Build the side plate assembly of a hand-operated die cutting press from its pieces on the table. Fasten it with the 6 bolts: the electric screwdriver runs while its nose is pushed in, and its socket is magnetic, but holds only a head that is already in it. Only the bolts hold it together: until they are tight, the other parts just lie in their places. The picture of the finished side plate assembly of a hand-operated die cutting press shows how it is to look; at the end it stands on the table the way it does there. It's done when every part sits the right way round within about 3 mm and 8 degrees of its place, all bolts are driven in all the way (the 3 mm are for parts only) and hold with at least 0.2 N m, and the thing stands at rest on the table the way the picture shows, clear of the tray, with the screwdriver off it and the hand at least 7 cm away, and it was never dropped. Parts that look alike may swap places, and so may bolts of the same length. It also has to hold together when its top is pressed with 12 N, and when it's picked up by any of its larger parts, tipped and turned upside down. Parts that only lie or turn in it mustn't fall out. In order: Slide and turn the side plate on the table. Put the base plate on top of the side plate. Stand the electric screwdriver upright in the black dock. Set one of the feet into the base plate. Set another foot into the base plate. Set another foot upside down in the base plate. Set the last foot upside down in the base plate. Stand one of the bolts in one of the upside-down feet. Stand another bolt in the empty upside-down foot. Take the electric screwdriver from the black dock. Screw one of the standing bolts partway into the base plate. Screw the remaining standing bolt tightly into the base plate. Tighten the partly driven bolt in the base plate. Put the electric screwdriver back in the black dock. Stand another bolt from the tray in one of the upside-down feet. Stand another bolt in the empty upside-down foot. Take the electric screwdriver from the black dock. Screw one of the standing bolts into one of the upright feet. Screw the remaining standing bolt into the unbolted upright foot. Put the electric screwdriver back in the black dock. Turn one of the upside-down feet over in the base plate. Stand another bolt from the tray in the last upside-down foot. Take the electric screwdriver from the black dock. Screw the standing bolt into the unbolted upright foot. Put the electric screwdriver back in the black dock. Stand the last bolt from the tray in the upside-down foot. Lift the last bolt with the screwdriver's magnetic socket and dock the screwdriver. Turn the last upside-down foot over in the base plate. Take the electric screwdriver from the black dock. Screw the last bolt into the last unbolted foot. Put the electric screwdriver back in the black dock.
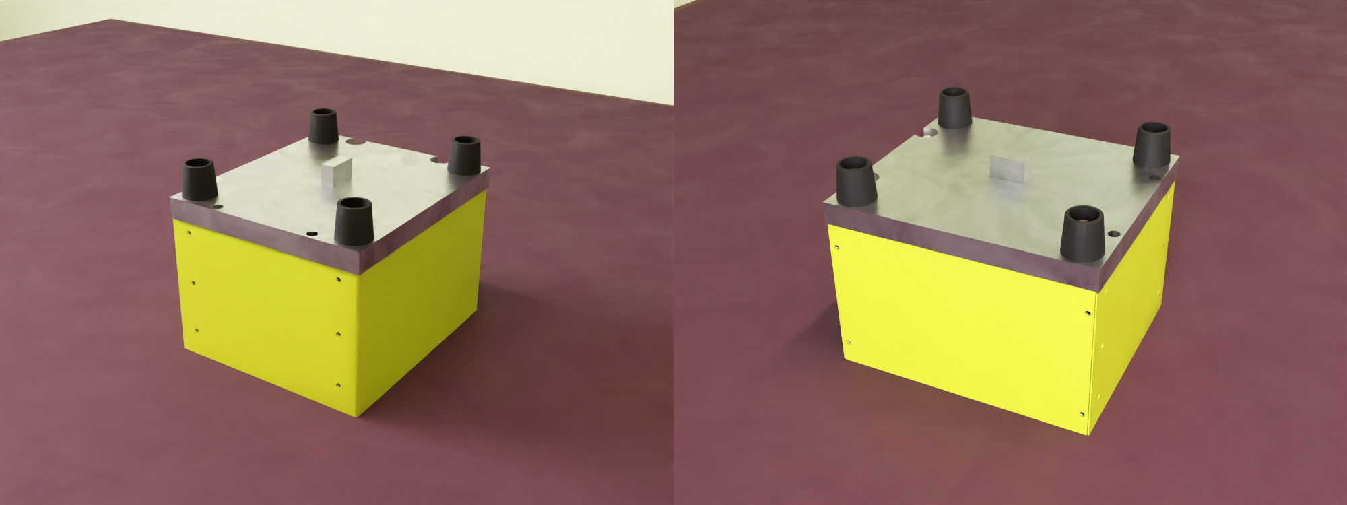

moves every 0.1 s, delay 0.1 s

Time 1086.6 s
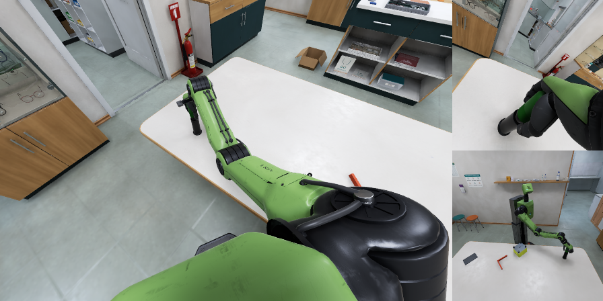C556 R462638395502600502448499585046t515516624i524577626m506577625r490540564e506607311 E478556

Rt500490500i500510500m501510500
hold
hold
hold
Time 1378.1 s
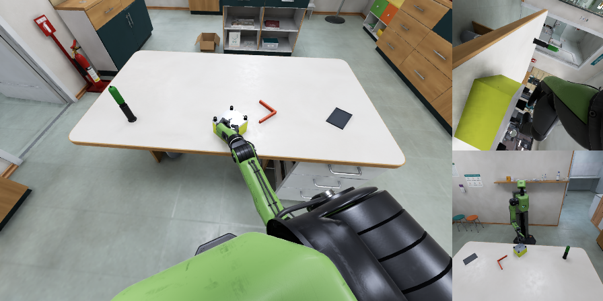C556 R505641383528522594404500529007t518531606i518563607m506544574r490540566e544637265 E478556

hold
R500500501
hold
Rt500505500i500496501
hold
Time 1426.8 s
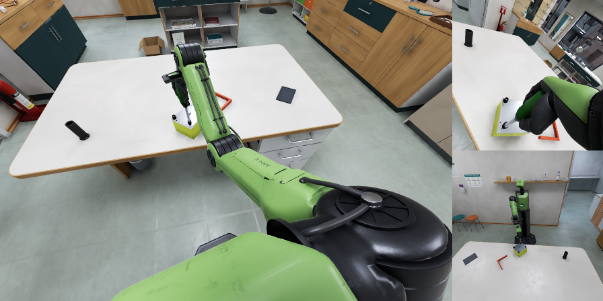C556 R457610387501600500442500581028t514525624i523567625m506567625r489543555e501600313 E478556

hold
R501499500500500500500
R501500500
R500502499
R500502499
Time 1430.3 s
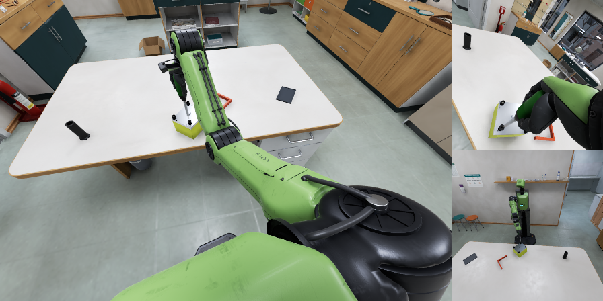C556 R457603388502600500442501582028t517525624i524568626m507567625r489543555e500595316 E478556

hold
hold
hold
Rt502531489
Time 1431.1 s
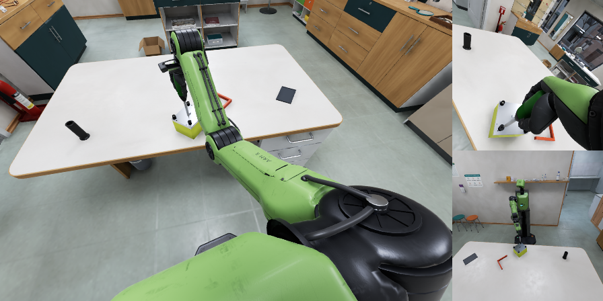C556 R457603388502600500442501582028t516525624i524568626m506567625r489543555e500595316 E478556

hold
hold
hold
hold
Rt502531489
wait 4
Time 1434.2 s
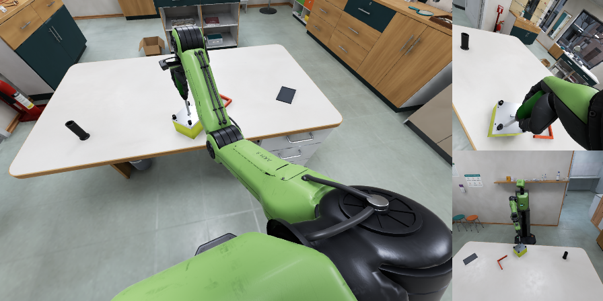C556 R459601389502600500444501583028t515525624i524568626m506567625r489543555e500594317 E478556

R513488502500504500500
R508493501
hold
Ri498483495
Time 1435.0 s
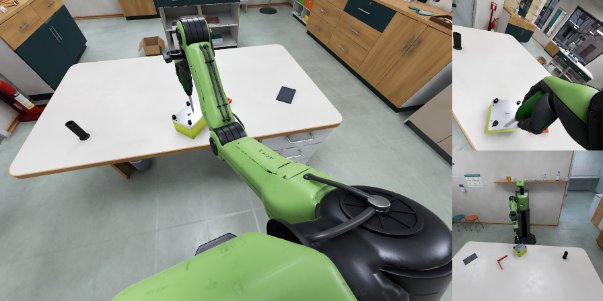C556 R464597390501600500448501586028t515525624i525567626m506567625r489543555e502593319 E478556

R480499497500496501500 B524501531
R470501496499494501500 B534501545
R466500494499493501500 B543502556
R469500493499493501500m500486494 B551503565
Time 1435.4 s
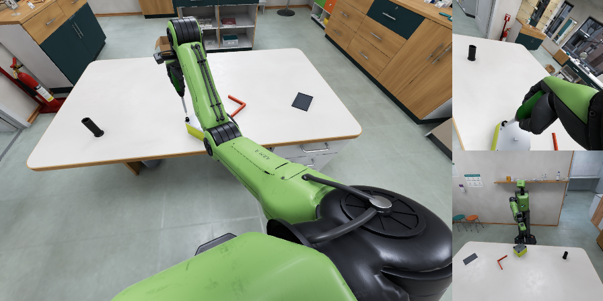C556 R455597387500600499443500582028t514525624i525567626m506567625r489543555e501592316 E478556

R474499493500494501500 B556504572
R479499494500496501500 B560504576
R484499494500497501500 B561505577
R490499496500498500500 B561505577
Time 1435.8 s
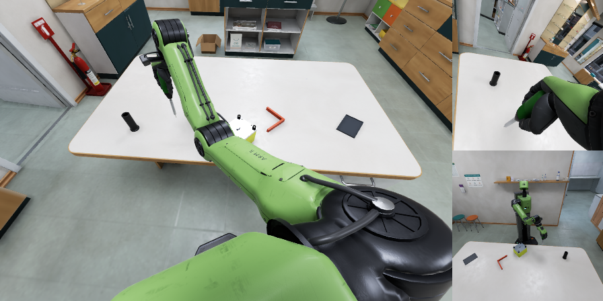C556 R445597385499600499437500577028t514525624i525567626m506567625r489543555e497589313 E478556

B559505574
R502497499500501500500 B556504569
R509498501500502500500 B550504561
R515498503501503500500t504531488 B543503552
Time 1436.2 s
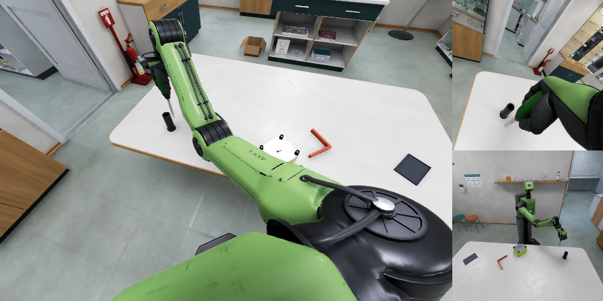C557 R444597384499600498436500577027t514525624i525567626m506567625r489543555e496588313 E478556

R520498503501504500500 B534502540
R525497504501505499500i496483494 B524502528
R529497505501506499500 B513501515
R531497505501507499500
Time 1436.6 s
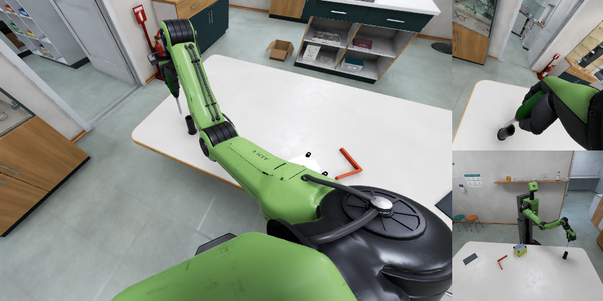C557 R453597387500600499441500581027t515525624i524567626m506567625r489543555e497590315 E478556

R530497504501506499500t504531489
R521497503501504499500
R508498502
hold
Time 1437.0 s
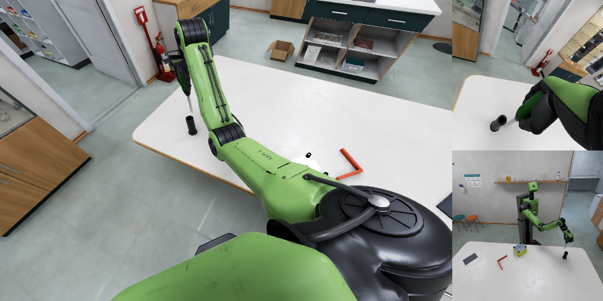C556 R462597389501600501447500585028t515525624i524567625m506567625r489543555e501593319 E478556

R500499500
hold
R502498499500501500500
hold
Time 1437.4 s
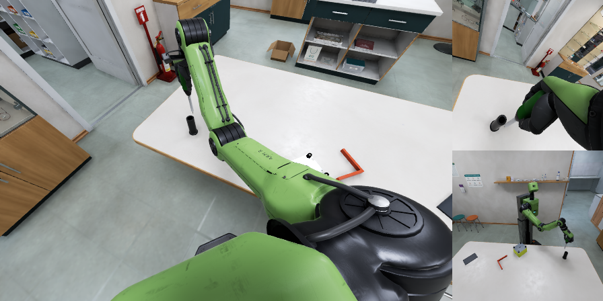C556 R463597389501600501448500585028t515525624i524568625m506567625r489543555e502593319 E478556

R500499500
R499500500
R493506504500499500500
R486513508500498500500
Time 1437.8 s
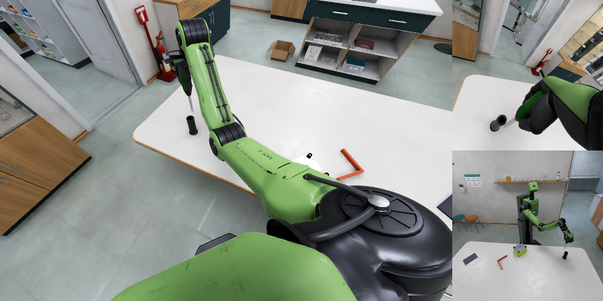C556 R463598390501600500448500585028t515525624i524567625m506567625r489543555e502593319 E478556

R483516510500497500500
R484515509
R490509505
hold
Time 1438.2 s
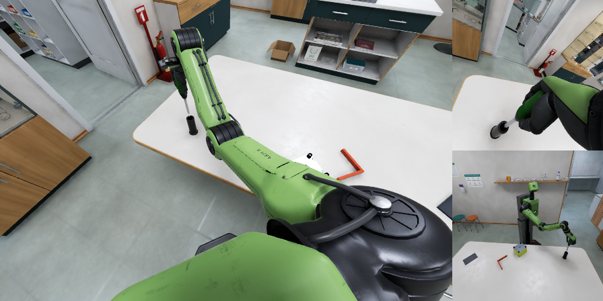C556 R456605394501600500445501584028t515525624i524568625m506567625r489543555e500592319 E478556

hold
hold
hold
hold
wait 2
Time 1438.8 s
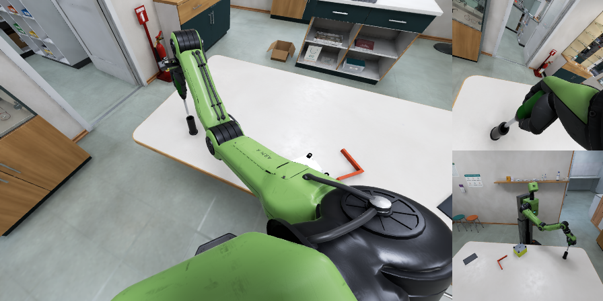C556 R456605394501600500445500584028t515525624i524568625m506567625r489543555e500592318 E478556

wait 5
R500499499
R500501500t503531489
R501506500
R502512501501499500500
R502519501i498483495
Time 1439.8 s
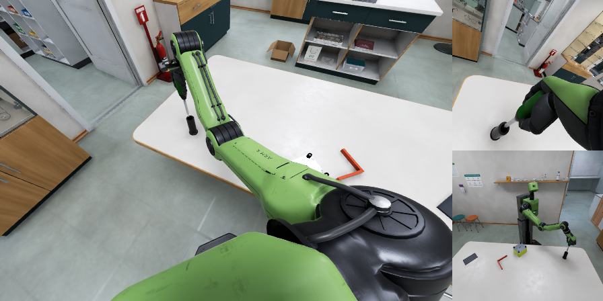C556 R456606394501600500445500584028t515525624i524568625m506567625r489543555e500592318 E478556

R502525500
R501529500499500499500
R499528502498500499500
R497525503497499498500
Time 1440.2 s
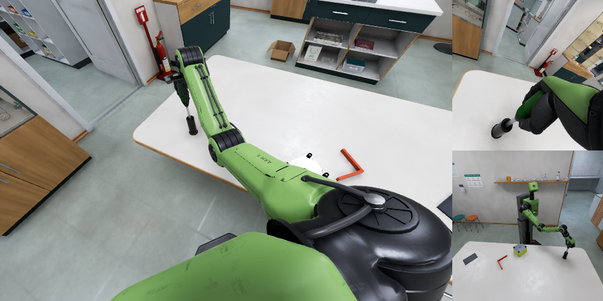C556 R457617394502600500445501583027t515525624i525567626m506567625r489543555e502597316 E478556

R496521505495499496500
R496518506494499496500
R496515506494500496500
R497514504495500497500
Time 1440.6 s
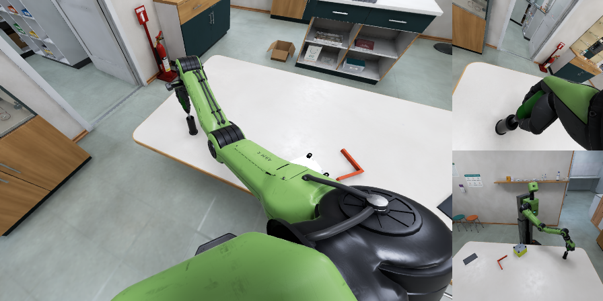C556 R455627396506600493444509582027t515525624i525567626m506567625r489543555e501593318 E478556

R498511501497500498500
R499509499
R500505500
R500503500
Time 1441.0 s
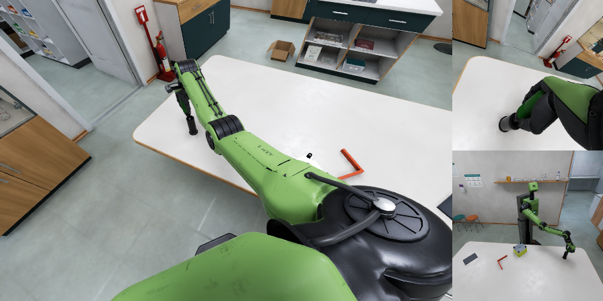C556 R455633397510599488444515582027t515525624i525567626m506567625r489543555e500588320 E478556

hold
hold
hold
R500498499
hold
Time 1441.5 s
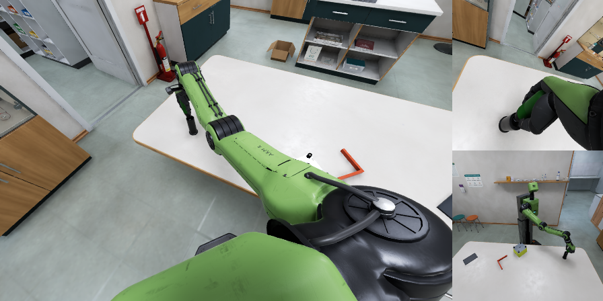C556 R455634397510599488444515582027t515525624i525567626m506567625r489543555e500588320 E478556

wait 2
R500499500
hold
R501500500
R501500500
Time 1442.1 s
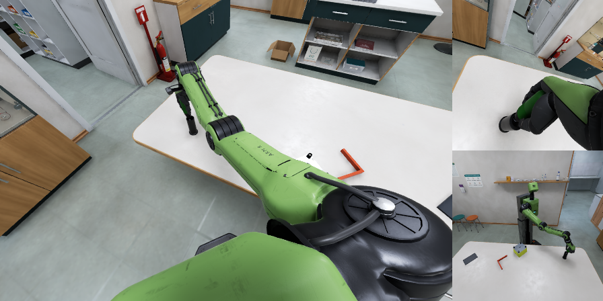C556 R455634397510599488444515582027t515525624i525567626m506567625r489543555e500589320 E478556

R500501500
R500501500
hold
R500502499
hold
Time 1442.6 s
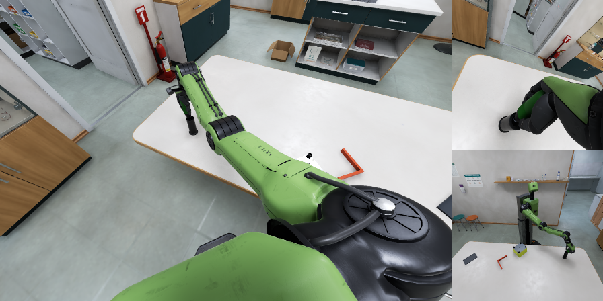C556 R455635397510599488444515582027t515525624i525567626m506567625r489543555e500589321 E478556

R500499500 B500500500
hold
R500499500
hold
hold
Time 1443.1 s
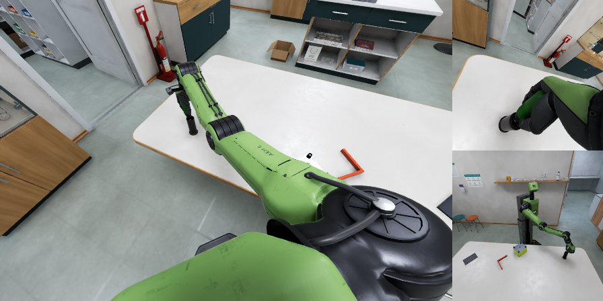C556 R455635397510599488444515582027t515525624i525567626m506567625r489543555e500588320 E478556

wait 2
R500500500t502516496i498491498m500493498
Rt500501500i500499500m500499500
R501500499t500499500i500501500m500501500
Rt500498500i500503500m500503500
Rt500497500i500504500m500504500
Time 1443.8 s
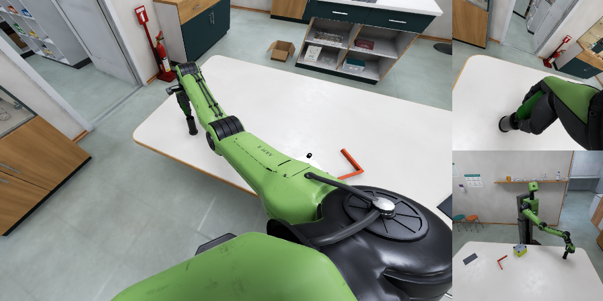C556 R455635397510599488444515582031t515523624i525569626m506569625r489543555e500589320 E478556

Rt500493500i500508500m500508500r500499503
Ri499507500m500507500r501498506
Rt500496500i499504500m500504500r501497507
Rt500499500r500499506
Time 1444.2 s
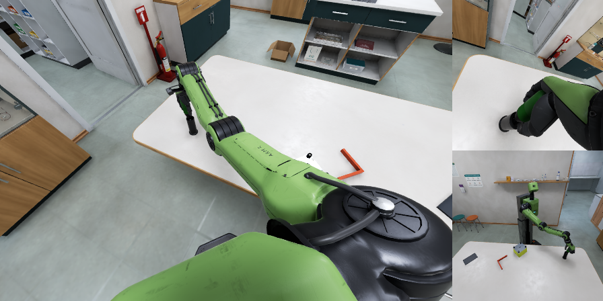C556 R455635397510599488444515582046t515516624i524577626m506577625r490541560e500589320 E478556

Rr500500504
Rt500493500i500507499m500508500r500500503
Rt500490500i500510499m500510500
hold
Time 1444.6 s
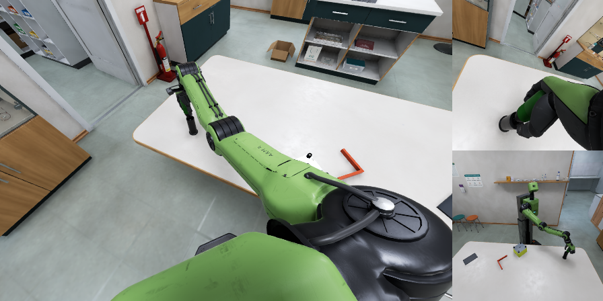C556 R455635397510599488444515582054t515513624i524581625m506581625r490540565e500589320 E478556

Ri500504500
hold
hold
R500499501
R499496501
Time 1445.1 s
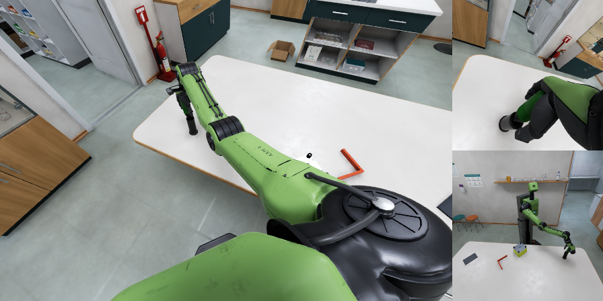C556 R455635397510599488444515582066t515506624i524587625m506587625r490540566e500589320 E478556

R499490502
R498483503
R498475504
R497469505
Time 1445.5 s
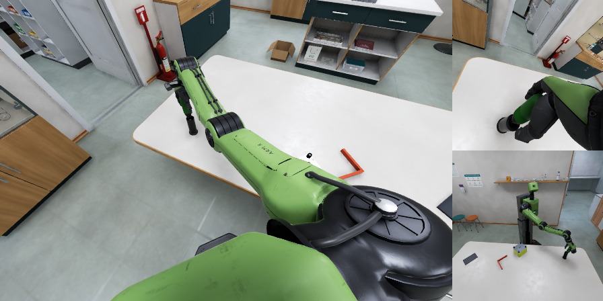C556 R454629398510599488444515582066t515506624i524587625m506587625r490540566e500587321 E478556

R496464505500501500500
R497462505
R497466504500501500500
R498475503
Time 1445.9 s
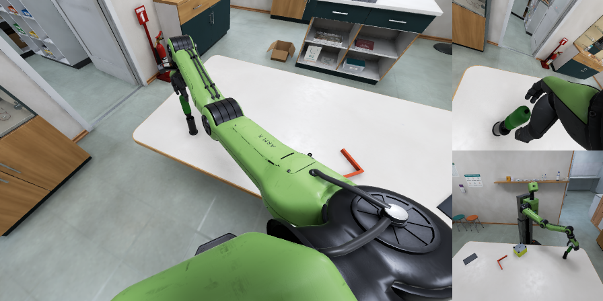C556 R453614400510599488445515582066t515506624i524587625m506587625r490540566e499578324 E478556

R499486501
hold
hold
hold
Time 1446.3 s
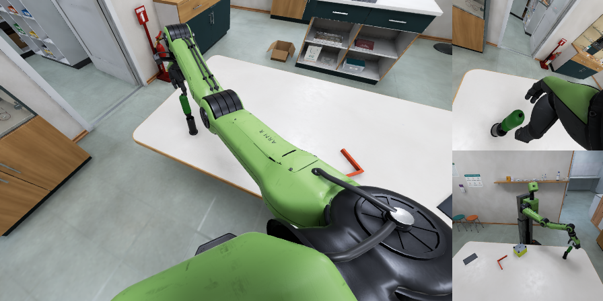C556 R453609401510599488446515583066t515506624i524587625m506587625r490540566e498573326 E478556

hold
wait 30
Rt500497501i498504501m500491498
Rt500491501i495511501m499473486
Rt500485499i494514499m499460463
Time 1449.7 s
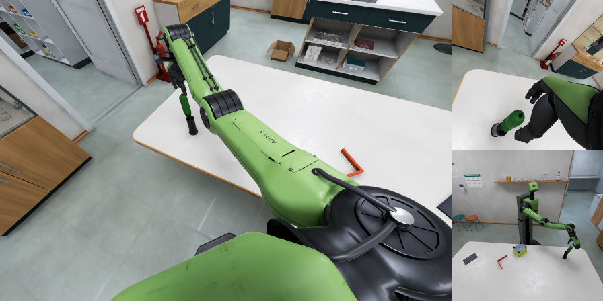C556 R453609401510599488446515583067t515504625i523590626m506581624r490540566e498573326 E478556

Rt501486498i494513498m500470457
Ri496507498m501486470
Rt500496499
Rm501499494
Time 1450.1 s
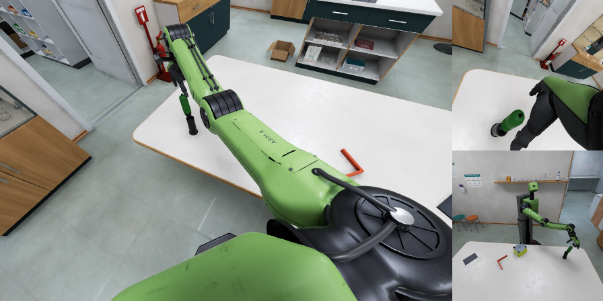C556 R453609401510599488446515583071t515489623i516606624m506544579r490540566e498573326 E478556

hold
Rm500500497
hold
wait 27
R500499501500501500500t500505501i500495501
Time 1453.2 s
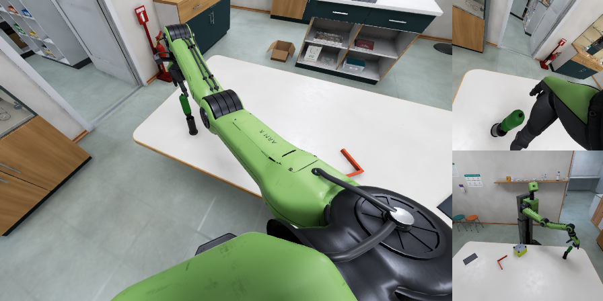C556 R453609401510599488446515583072t515488623i516605624m506544575r490540566e498573326 E478556

R500498503501503502500t500511501i500489501
R500497506503505504500t500513501i500487501
R500495509504507506500t500513500i500487500
R500491512506510509500t500512500i500487500
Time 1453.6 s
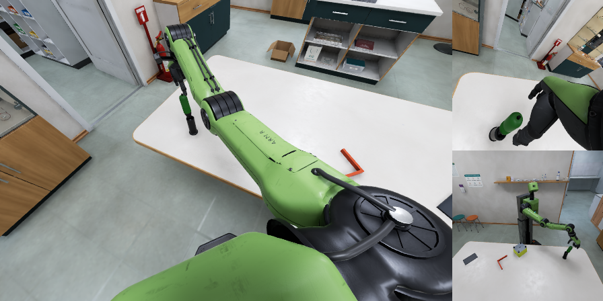C556 R453608403505599491450511586053t515500624i516592625m506544575r490540566e498574326 E478556

R499489514507512511500t500512500i500487500
R499489515508512512500t500513500i500487500
R500487515508511513500t500511500i500490500
R501487514508511513500t500509500i500495500
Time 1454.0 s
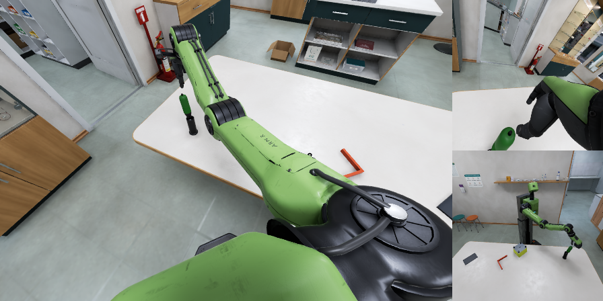C556 R452604409488599501464494593029t515515624i516576625m506544575r490540566e500578325 E478556

R502486513507511513500t500499500
R503485512507511514500t501507498i501489498m500500498r500500499
R504484511508510514500t501518495i502478494m500500497r500500497
R505482510508509514500t502524493i503475492m500500497
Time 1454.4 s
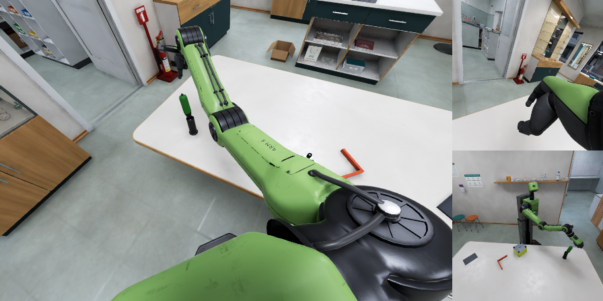C556 R452597415469594515483478596017t516523624i516566624m506543573r490540565e502584324 E478556

R506480509507509515500t499495502i498510502m500500499r500500499
R506480508507509515500m500500502r500500503
R507480507508508515500
R508480506508507515500m500500502
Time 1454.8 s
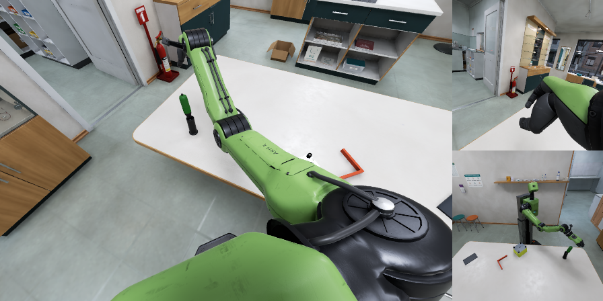C556 R454588420453583530501466594016t515525624i515569625m506543573r490540565e505589323 E478556

R509479504507507516500t500499500
R509477502507506516500m500500501
R508476500508505516500
R509476498508505517500
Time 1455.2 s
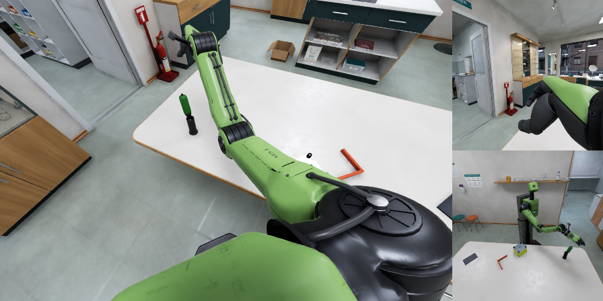C556 R457577422439566544519458589020t515522624i515572625m506543574r490540566e508594321 E478556

R510476496508504517500
R511475494508503517500
R512473492508503517500
R512473489508502517500
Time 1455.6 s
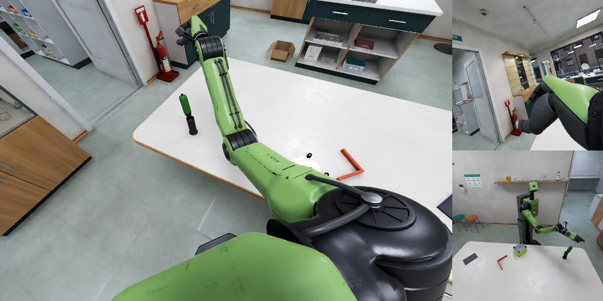C556 R461566420428544554535455582020t515522624i515572625m506543574r490540566e511600319 E478556

R513474487509501517500
R513475486509500516500
R512477485508499515500
R510479485507499514500
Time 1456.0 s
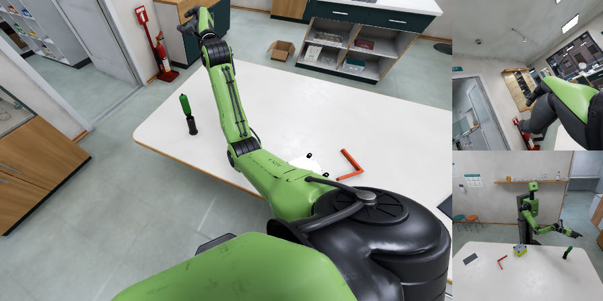C556 R467554415421518559547455576020t515522624i515572625m506543574r490540566e514605316 E478556

R507484488505499510500
R504490492503499506500
R501495496502499503500
hold
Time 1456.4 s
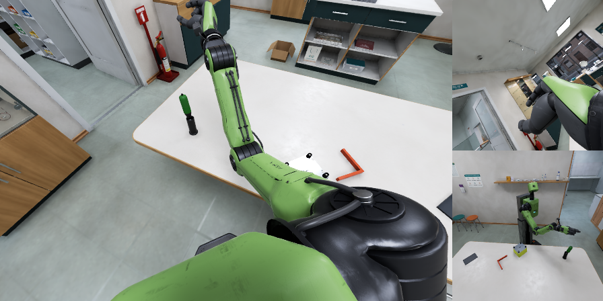C556 R469547410419504559551457574020t515522624i515572625m506543574r490540566e516608314 E478556

hold
R500500500500500500500
R500500500
R501500501 B501500496
R508500502500501500500 B502500486
R520500503500503500500 B504500471
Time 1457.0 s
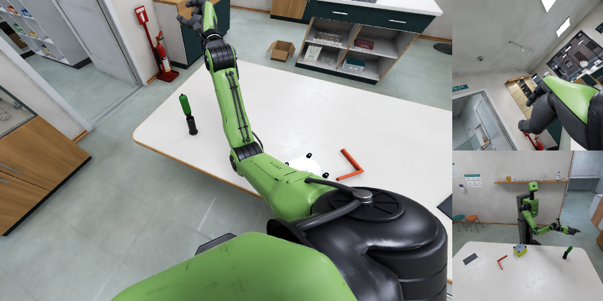C556 R469547410419503559552457574020t515522624i515572625m506543574r490540566e516608314 E478556

R533500505500504500500 B507500458
R538500505500505500500 B509500447
R536501505500505499500 B510499437
R532500503500504500500 B511499430
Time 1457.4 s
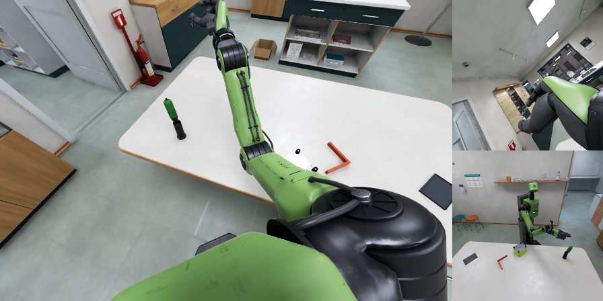C556 R481547412422503563555456571020t515522624i515572625m506543574r490540566e525609316 E478556

R528498501500503500500 B511499426
R520499501500503500500 B512499424
R513500501 B512499423
R506500501 B512499425
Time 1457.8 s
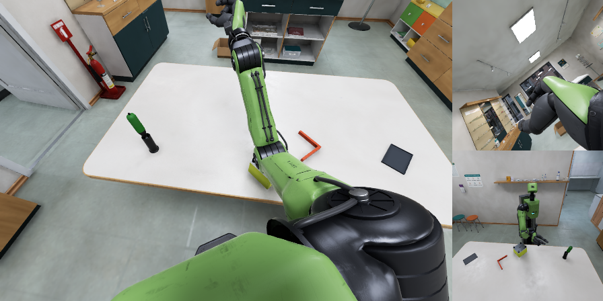C556 R493547413426503567559456568020t515522624i515572625m506543574r490540566e535610316 E478556

R499500500 B511499430
R492499499500499500500 B510499438
R483499499500498500500 B508499448
R475499498500497500500 B507500459
